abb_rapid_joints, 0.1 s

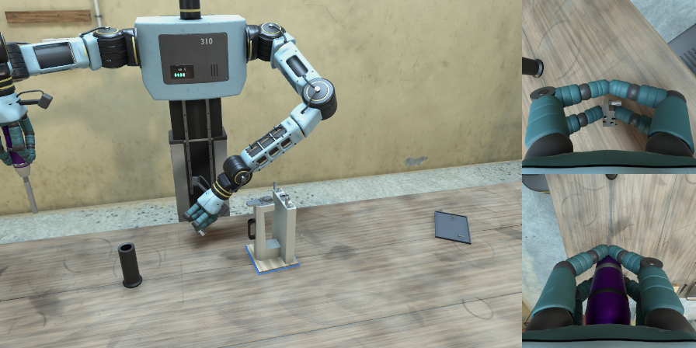R joints 82 66 -66 89 87 -107 21, 491 -398 361, 1 2 -100, 100 0 1, 0, tips 20 -7 130, 19 5 131, -19 9 129, -19 -9 129. L joints 65 25 -116 94 72 -20 34, 354 -61 37, 0 -63 -78, -77 50 -40, 0, tips 19 6 107, 19 -6 107, -19 -14 108, -19 14 108. Torso joints 773. Base. Camera 1328 -72 709, -87 19 -46, 22 98 0
T_ROB_R: MoveAbsJ [82.3,66.4,-65.6,88.5,86.8,-106.6,21.2], vmax, fine, tool0;
T_ROB_R: g_MoveTo 0.0;
T_ROB_R: Set_thumb [20.0,-6.8,129.5];
T_ROB_R: Set_index [18.6,5.1,130.7];
T_ROB_R: Set_middle [-18.6,8.7,129.2];
T_ROB_R: Set_ring [-18.6,-8.6,129.5];
T_ROB_L: MoveAbsJ [64.8,24.7,-115.5,94.3,72.3,-20.2,33.6], vmax, fine, tool0;
T_ROB_L: g_MoveTo 0.0;
T_ROB_L: Set_thumb [18.6,6.2,107.4];
T_ROB_L: Set_index [18.6,-5.8,107.5];
T_ROB_L: Set_middle [-18.6,-13.7,108.0];
T_ROB_L: Set_ring [-18.6,13.8,108.1];
Set_torso [773.3];
Set_base [0.0,0.0,0.0];

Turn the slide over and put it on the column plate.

T_ROB_R: MoveAbsJ [82.5,66.3,-65.6,88.4,86.9,-106.8,21.2], vmax, fine, tool0;
T_ROB_R: Set_thumb [18.8,1.4,125.9];
T_ROB_R: Set_index [18.6,-10.2,122.6];
T_ROB_R: Set_middle [-18.6,-2.4,124.5];
T_ROB_R: Set_ring [-18.6,3.0,124.2];
T_ROB_L: MoveAbsJ [60.9,27.2,-114.0,92.7,88.2,-11.1,21.5], vmax, fine, tool0;
T_ROB_L: Set_thumb [18.6,3.9,105.8];
T_ROB_L: Set_index [18.6,-1.8,104.6];
T_ROB_L: Set_middle [-18.6,-7.6,104.3];
T_ROB_L: Set_ring [-18.6,7.7,104.4];
Set_base [0.0,-0.1,0.0];
